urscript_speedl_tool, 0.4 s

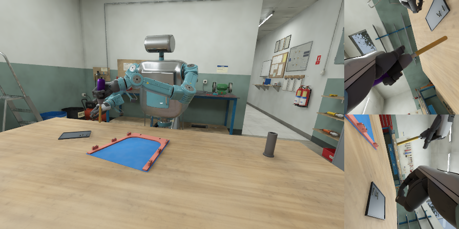R -463 262 879, -63 66 -42, 9 -47 -88, 0, tips 17 41 106, 19 53 108, 6 45 62. L -356 109 690, -45 39 -81, 89 11 -44, 0, tips 66 -96 79, 21 -30 75, 5 -27 62. Base. Camera 353, 1 24 97, 100 -4 0

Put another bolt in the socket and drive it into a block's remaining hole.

speedl(in_tool([0.037, -0.010, -0.040, -0.39, -0.20, -0.52]), a=5) # right
rq_move(254) # right
set_thumb([0.000, 0.000, 0.000]) # right
set_index([0.000, -0.003, 0.000]) # right
set_middle([0.000, 0.000, 0.000]) # right
speedl(in_tool([0.042, -0.133, -0.133, 0.60, 0.00, 0.39]), a=5) # left
rq_move(254) # left
set_thumb([0.000, 0.000, 0.000]) # left
set_index([0.000, 0.000, 0.000]) # left
set_middle([0.000, 0.000, 0.000]) # left
set_base([0.000, 0.000, 0.000])
